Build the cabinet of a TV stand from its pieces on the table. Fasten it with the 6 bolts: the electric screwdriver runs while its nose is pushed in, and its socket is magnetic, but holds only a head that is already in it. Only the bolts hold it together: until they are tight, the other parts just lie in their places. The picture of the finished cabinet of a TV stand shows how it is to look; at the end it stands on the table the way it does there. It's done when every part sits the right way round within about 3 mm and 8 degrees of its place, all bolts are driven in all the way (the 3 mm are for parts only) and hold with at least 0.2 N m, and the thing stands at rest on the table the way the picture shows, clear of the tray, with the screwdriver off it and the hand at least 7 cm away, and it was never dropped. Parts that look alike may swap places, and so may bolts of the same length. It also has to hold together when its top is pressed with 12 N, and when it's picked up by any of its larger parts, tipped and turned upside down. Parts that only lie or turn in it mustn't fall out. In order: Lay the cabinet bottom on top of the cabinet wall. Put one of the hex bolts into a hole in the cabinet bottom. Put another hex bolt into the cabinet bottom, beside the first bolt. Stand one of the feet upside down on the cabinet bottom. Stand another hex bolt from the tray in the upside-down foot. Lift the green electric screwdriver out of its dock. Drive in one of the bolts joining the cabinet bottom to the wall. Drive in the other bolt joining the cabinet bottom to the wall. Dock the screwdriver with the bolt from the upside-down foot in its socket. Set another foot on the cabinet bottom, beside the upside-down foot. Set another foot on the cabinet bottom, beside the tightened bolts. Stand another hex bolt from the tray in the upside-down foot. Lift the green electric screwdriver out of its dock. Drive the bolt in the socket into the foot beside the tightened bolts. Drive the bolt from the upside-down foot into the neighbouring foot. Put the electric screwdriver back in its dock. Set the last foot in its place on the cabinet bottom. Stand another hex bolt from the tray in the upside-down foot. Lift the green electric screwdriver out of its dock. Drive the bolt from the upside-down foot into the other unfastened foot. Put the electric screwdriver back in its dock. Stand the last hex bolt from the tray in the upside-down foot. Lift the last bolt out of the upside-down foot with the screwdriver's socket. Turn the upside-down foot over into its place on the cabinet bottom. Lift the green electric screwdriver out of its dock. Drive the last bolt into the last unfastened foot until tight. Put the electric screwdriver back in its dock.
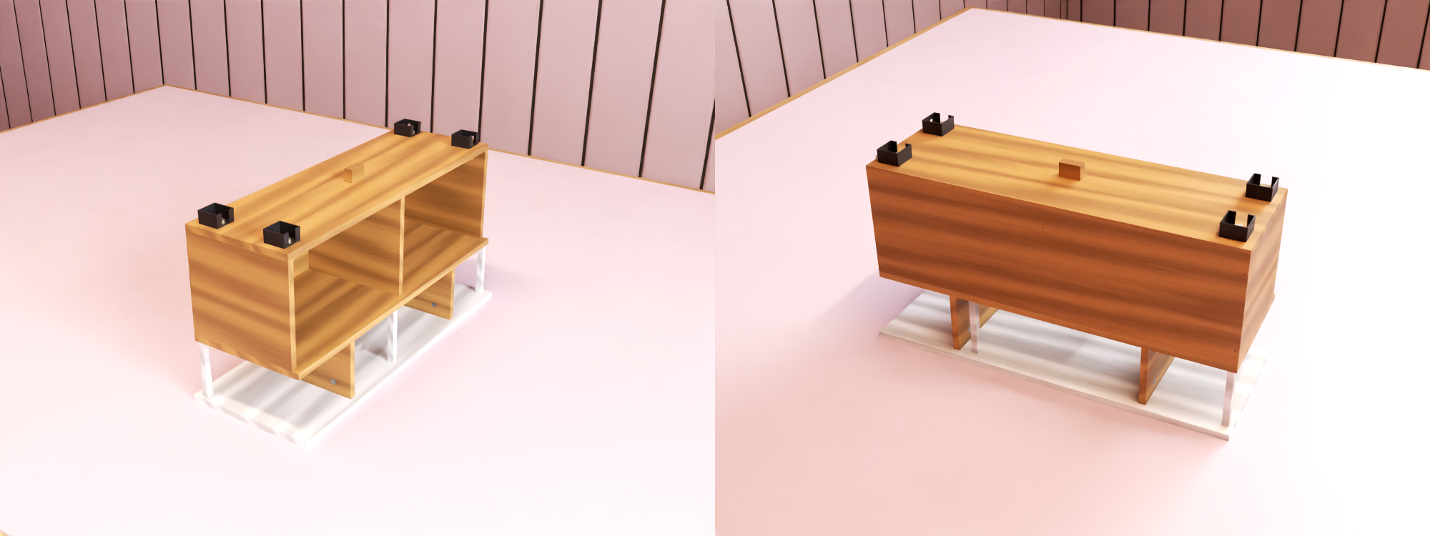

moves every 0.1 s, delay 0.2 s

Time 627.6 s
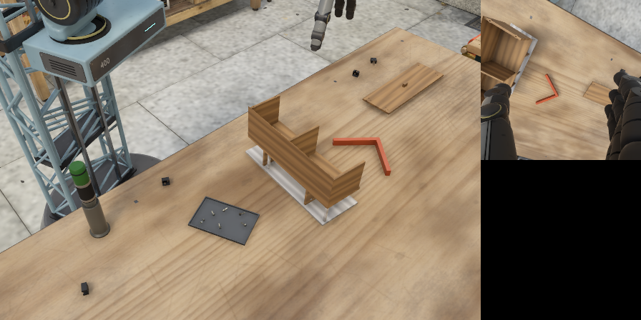C545 R556638510500600500543500590152t500408676i530590678m500590678r470590678e455514507

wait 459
R500500498 B500500497
R499500495500501500500 B500500491
R498500488500502500500 B500500484
R498500483500503500500 B500500477
R497500481500503500500 B500500471
